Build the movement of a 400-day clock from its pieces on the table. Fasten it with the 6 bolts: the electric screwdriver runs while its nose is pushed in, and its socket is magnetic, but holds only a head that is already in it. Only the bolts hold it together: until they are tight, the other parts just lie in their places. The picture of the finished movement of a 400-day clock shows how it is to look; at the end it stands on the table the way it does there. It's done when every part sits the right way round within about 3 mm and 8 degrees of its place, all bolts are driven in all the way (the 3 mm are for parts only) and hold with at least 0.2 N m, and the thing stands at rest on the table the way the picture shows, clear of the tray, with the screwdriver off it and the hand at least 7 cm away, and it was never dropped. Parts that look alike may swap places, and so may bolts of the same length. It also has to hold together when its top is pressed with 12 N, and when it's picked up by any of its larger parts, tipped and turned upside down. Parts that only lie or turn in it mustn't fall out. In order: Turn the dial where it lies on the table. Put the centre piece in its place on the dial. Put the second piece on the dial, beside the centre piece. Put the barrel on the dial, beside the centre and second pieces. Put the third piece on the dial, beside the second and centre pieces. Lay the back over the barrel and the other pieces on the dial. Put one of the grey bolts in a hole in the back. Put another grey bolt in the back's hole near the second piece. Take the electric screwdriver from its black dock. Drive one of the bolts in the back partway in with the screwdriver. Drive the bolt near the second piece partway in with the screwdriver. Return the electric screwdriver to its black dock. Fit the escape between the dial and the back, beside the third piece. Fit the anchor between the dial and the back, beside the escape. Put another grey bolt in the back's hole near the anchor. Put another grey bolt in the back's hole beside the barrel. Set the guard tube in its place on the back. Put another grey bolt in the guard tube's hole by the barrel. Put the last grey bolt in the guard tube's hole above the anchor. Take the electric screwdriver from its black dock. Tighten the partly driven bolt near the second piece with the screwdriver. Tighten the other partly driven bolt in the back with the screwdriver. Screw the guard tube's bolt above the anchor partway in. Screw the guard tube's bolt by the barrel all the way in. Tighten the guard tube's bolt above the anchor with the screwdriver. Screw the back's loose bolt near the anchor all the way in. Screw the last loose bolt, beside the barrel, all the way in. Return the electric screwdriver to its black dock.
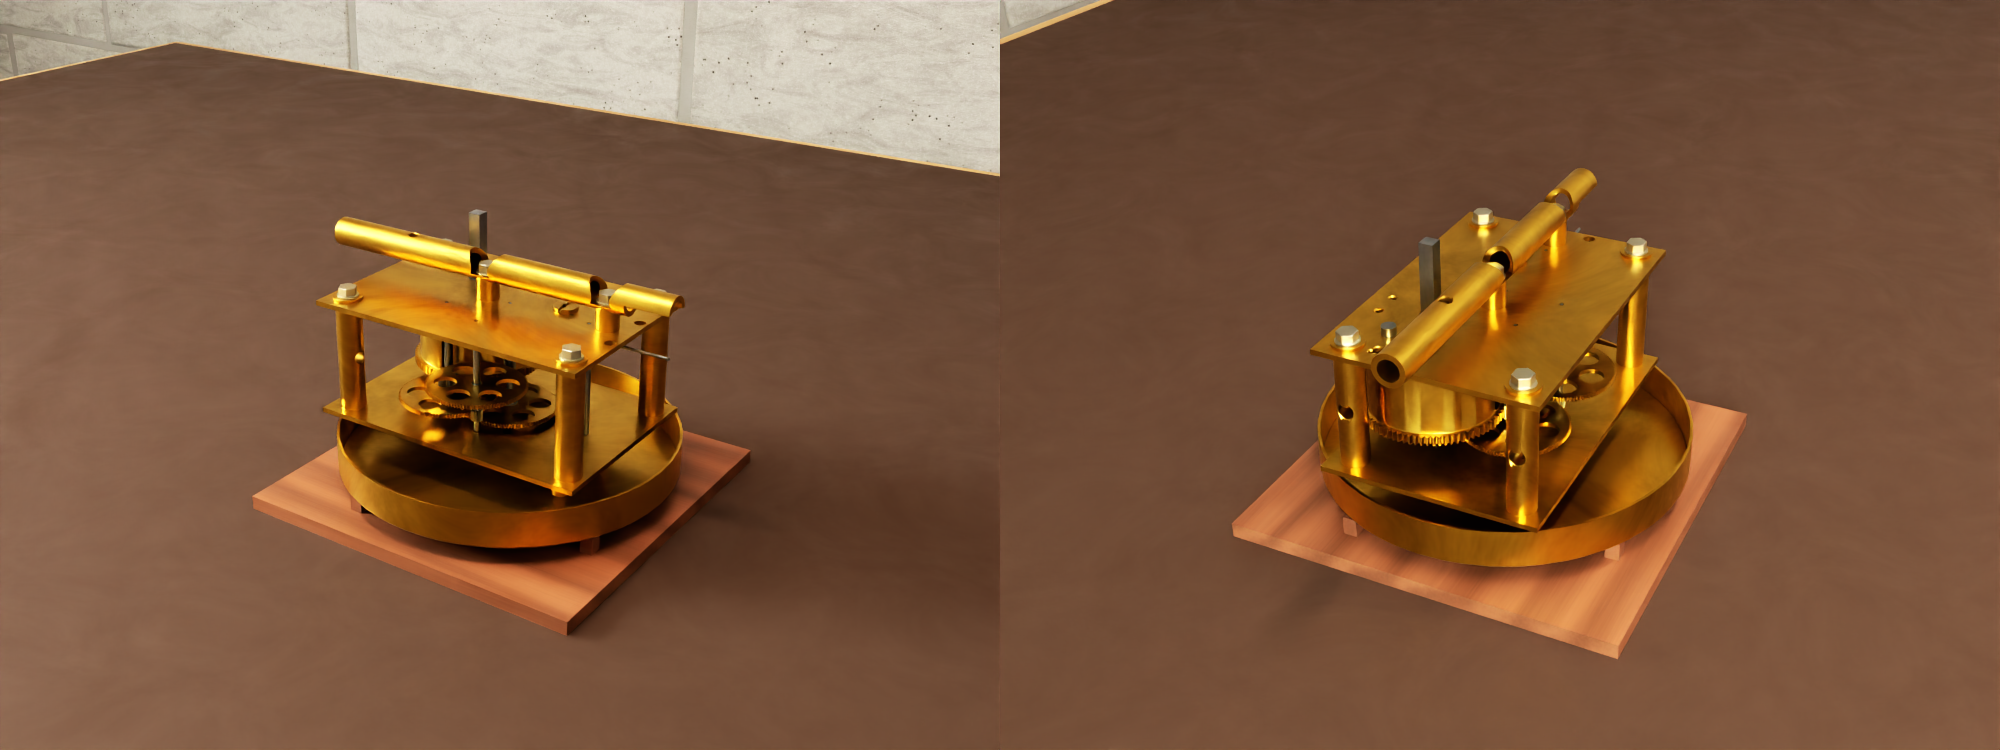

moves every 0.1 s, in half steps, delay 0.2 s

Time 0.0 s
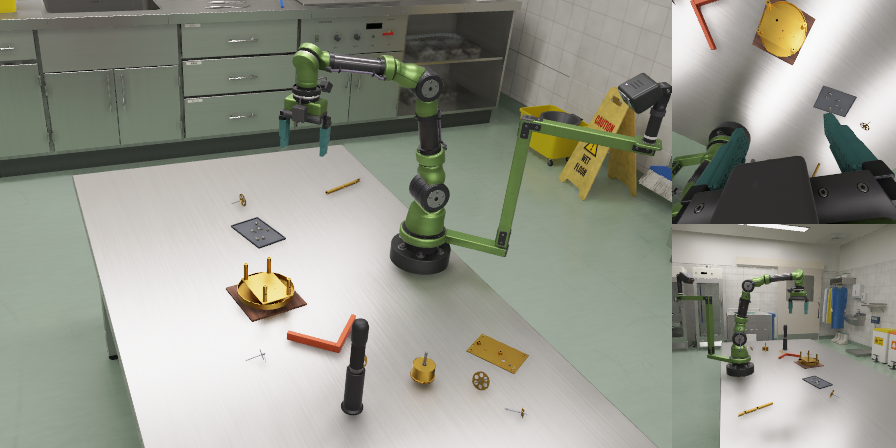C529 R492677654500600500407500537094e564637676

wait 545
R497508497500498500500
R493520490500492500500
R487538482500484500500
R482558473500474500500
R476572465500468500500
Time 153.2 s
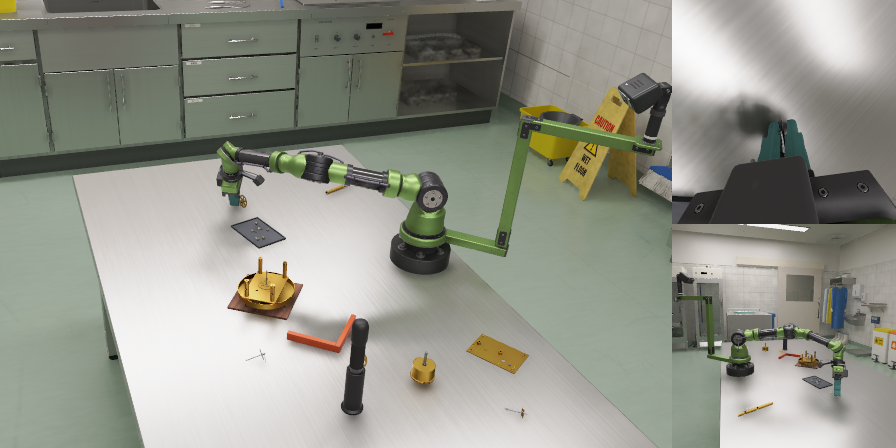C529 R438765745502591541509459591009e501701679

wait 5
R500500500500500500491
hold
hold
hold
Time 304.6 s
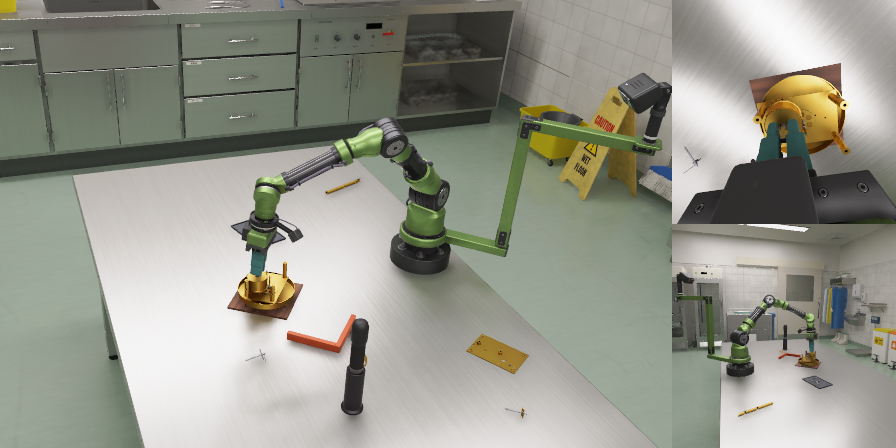C529 R467745618490600502522500597018e541659639

R500498500
hold
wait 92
R500496500
R501486501
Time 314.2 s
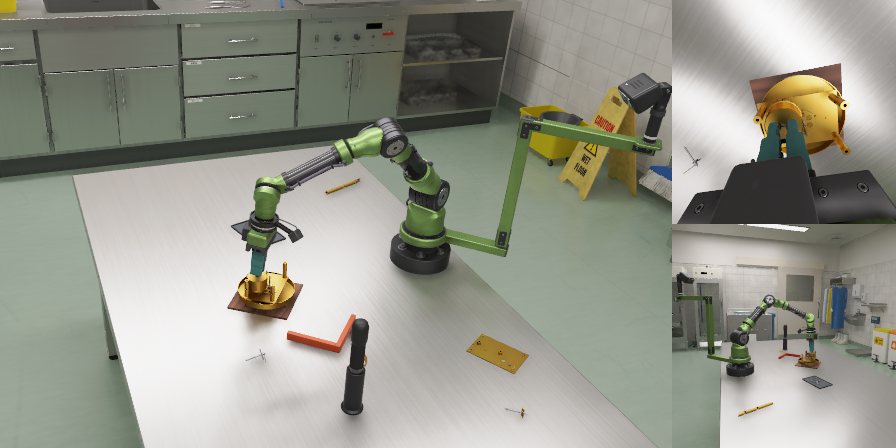C529 R467745618490600502522500597011e541659639

R503476500
R504470499
R509468492500496500500
R516468479500488500500
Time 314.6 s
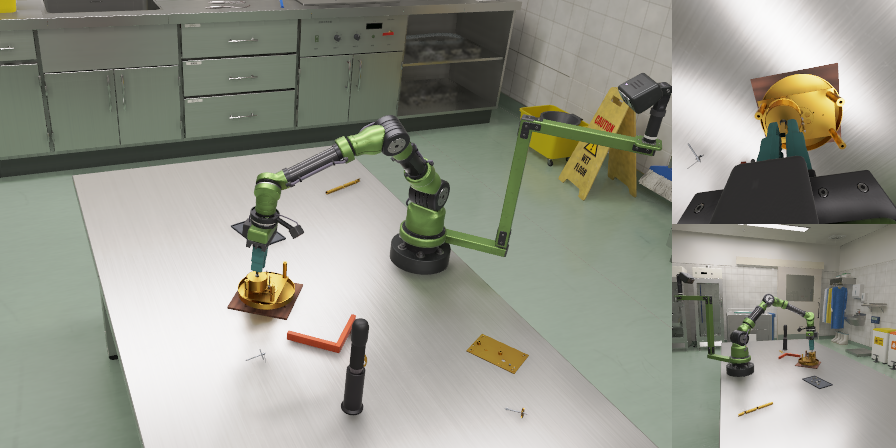C529 R467742618490600502522500597011e542658640

R530476462499478499500
R543492444496466499500
R553508434494458500500
R558512431494456500500
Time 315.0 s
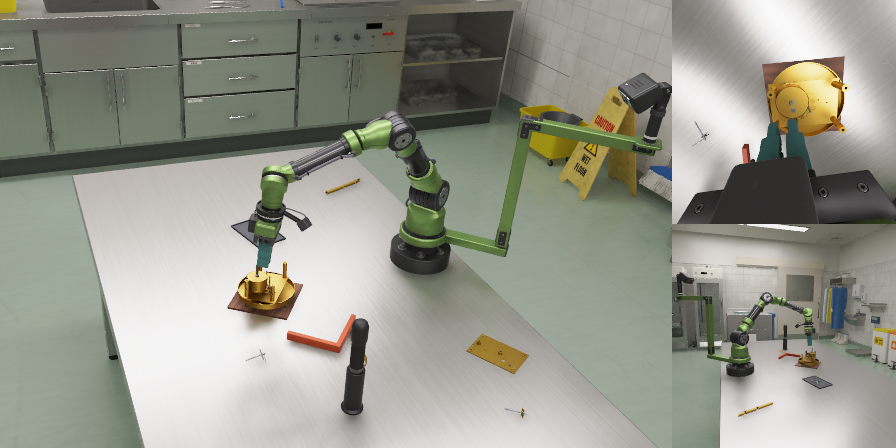C529 R472736612491600500510501599011e545655641

R560510432494456500500
R562510432496454501500
R564512431496454501500
R568514432494454500500
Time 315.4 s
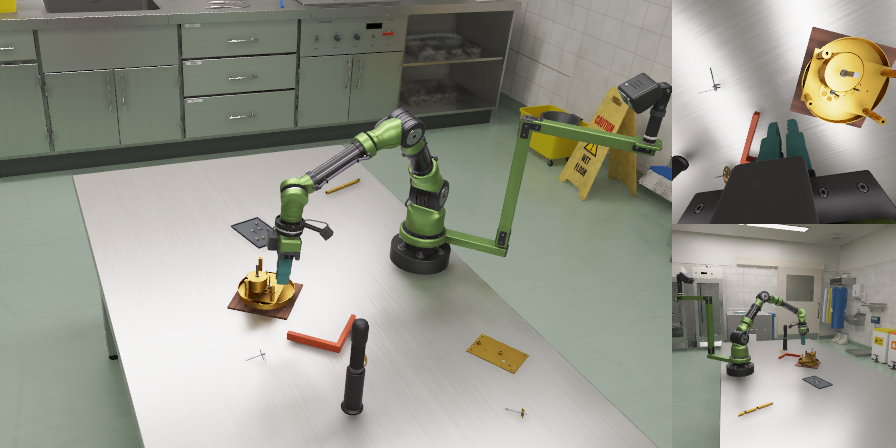C529 R485738597491599493477505597011e550653640

R569514434493454501500
R569516437494454503500
R569516437494456503500
R568514435494456503500
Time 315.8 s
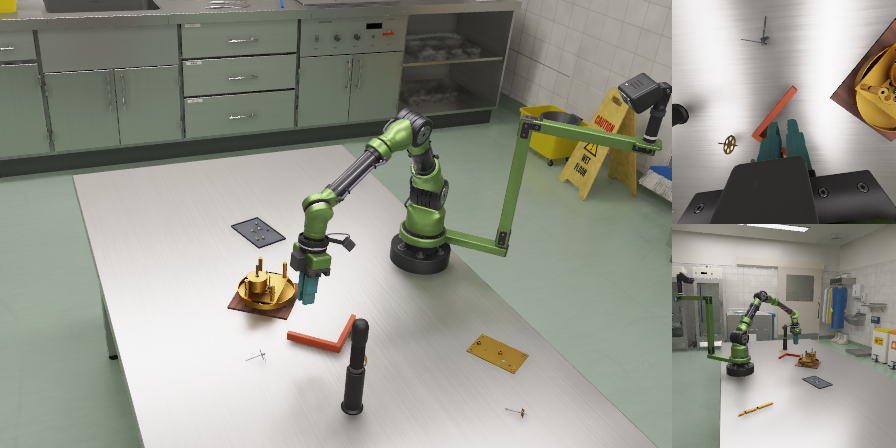C529 R500741583494599486444508583011e554652639

R571512435493454504500
R572510439493454504500
R569514442494458503500
R558524448494464503500
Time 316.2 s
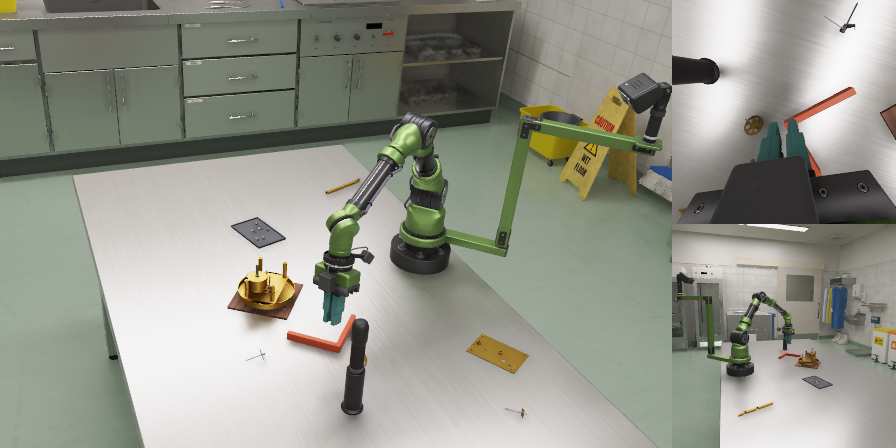C529 R515744569497598480419509558011e557652637

R543532461494474503500
R521534479
R507528490
hold
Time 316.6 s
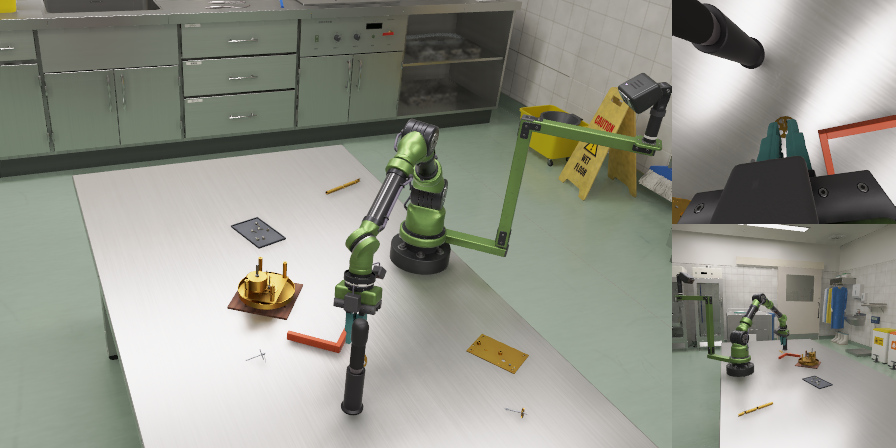C529 R527750559500597476408509538011e558655633

hold
hold
hold
hold
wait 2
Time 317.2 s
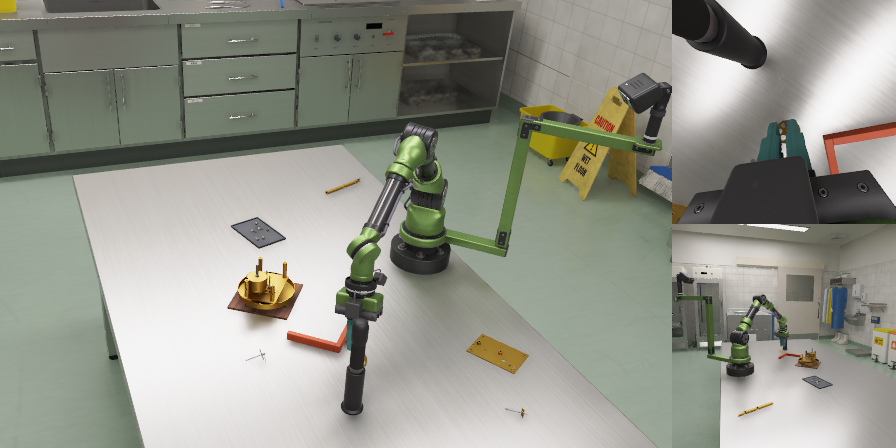C529 R527752558500597476408509538011e558657631

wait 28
R500504500
R500514500500498500500
R501524499
R501526496
R501524496
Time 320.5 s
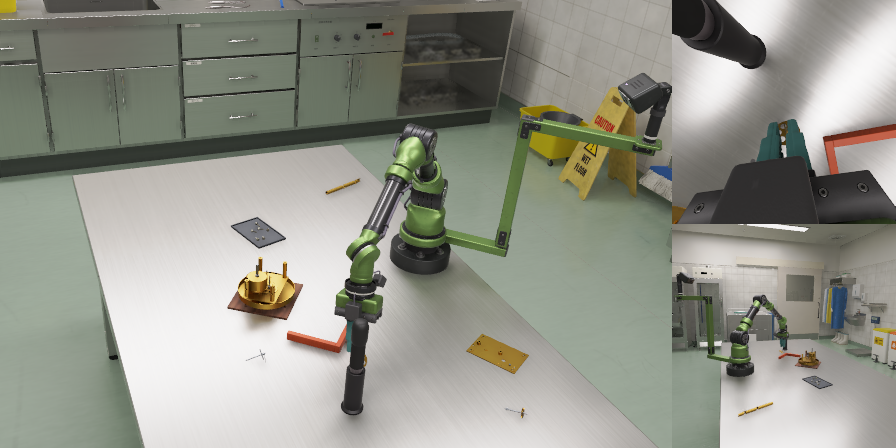C529 R527754558500597476408509537011e558657631

R500520494
R501518496
R500514497
R501508499
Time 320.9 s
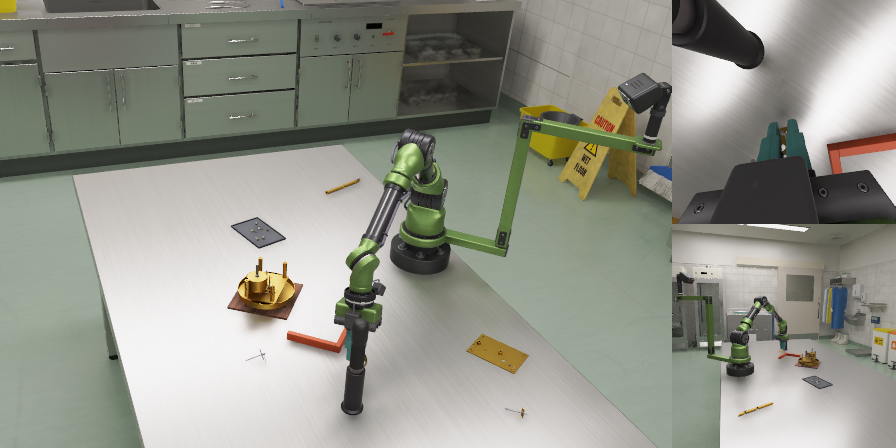C529 R527759557500597476408509537011e557660628

R500504500
hold
hold
hold
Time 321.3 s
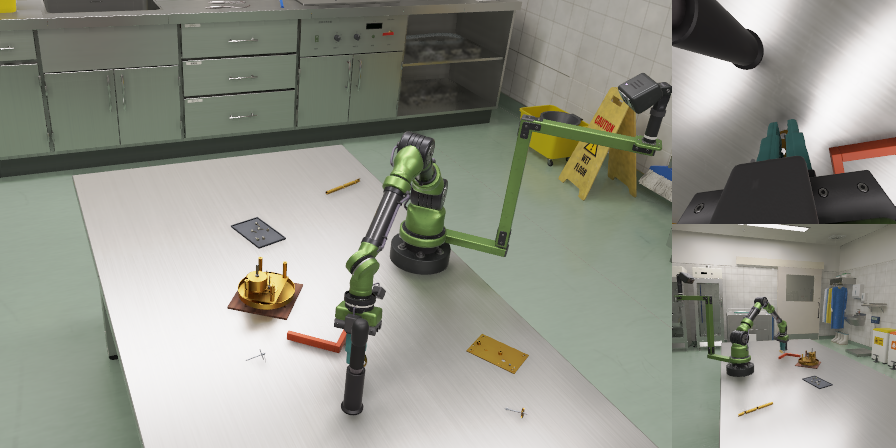C529 R527761557500597476408509537011e556661627

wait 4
R500500500499500499489
hold
hold
R501500499
hold
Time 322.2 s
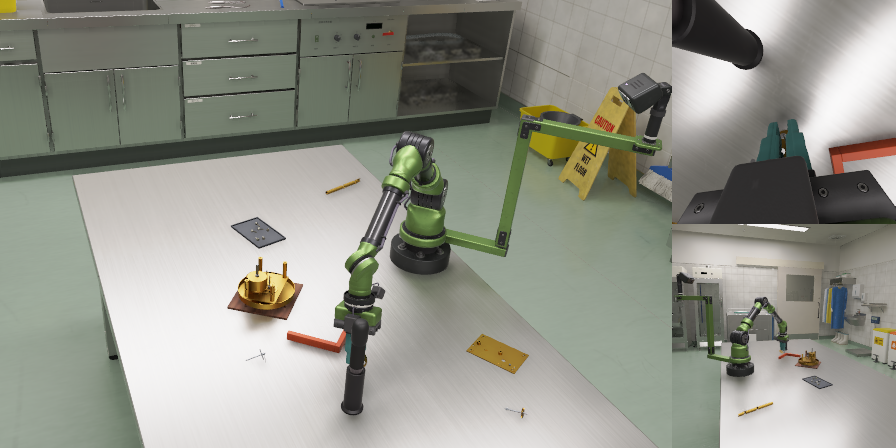C529 R527761557500597476408510537011e556661628

hold
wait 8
R500496500
R500490500
R500480500
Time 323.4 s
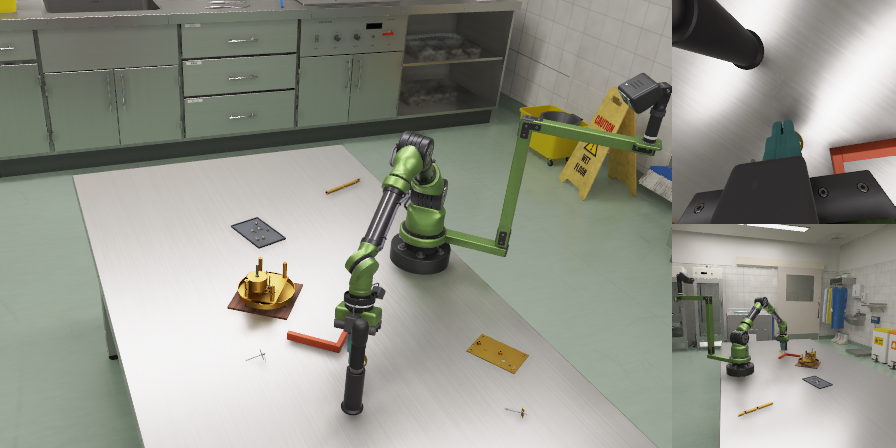C529 R527761557500597476408510537001e556661628

R501470501
R503472500
R503480500
R501488499
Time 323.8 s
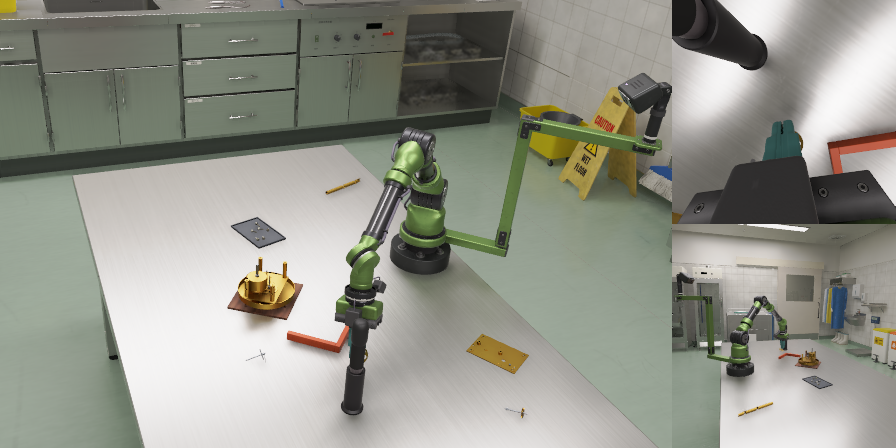C529 R527756557500597475408510537001e557659629

hold
hold
hold
hold
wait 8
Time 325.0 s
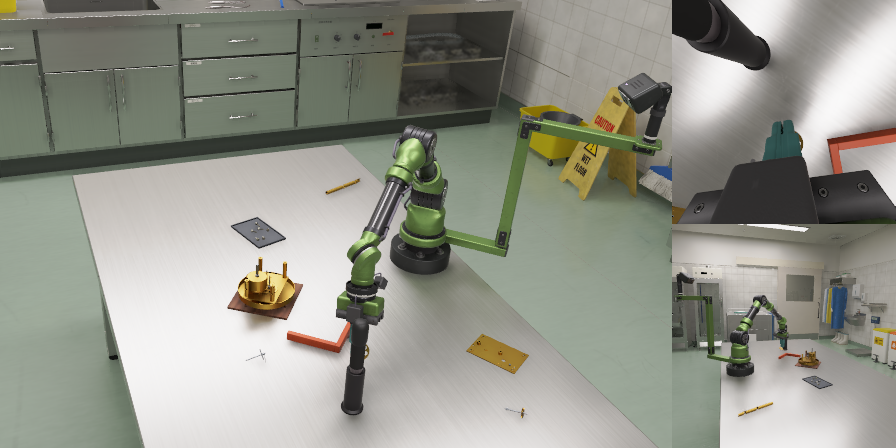C529 R528754557500597476408510537001e558658630

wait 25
R499498501
R493492507503506500500
R486486520503514500500
R472480542500524500500
R457478565500534500500
R450480578501542499500
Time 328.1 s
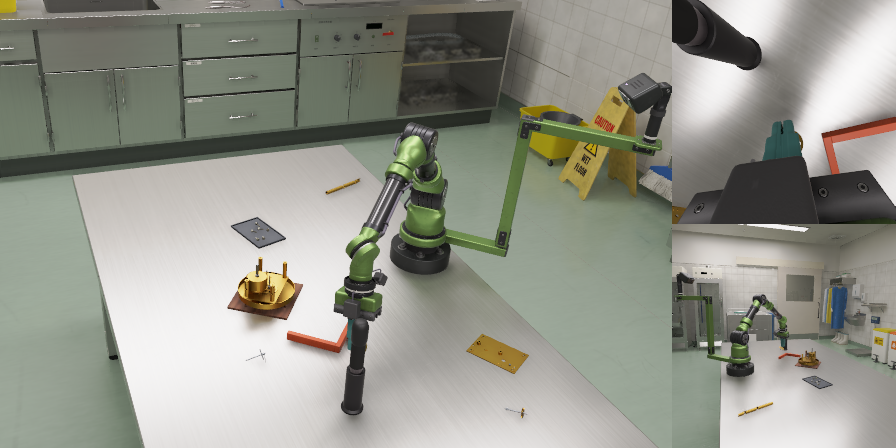C529 R526752560499597477411509544001e558657631

R449484582503548500500
R450492583501548501500
R452500585500548500500
R452508585500548500500
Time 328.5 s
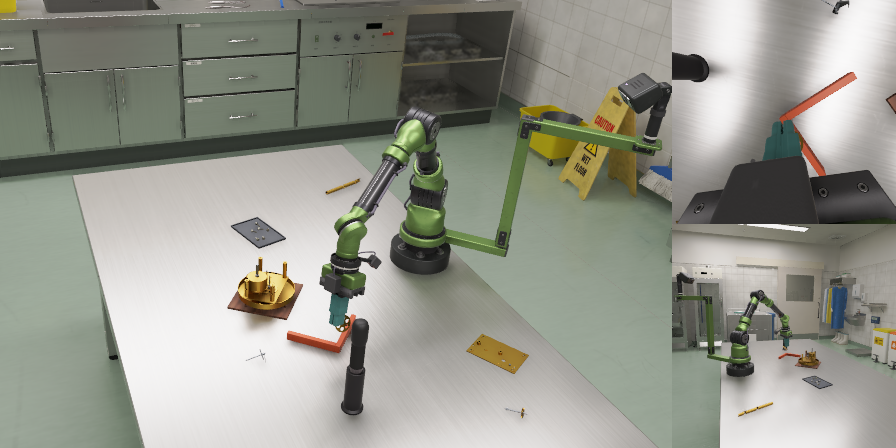C529 R515748577491597479430509570001e560650639

R457514582500548500500
R462524575499544501500
R467536564500538503500
R479542538501524501500
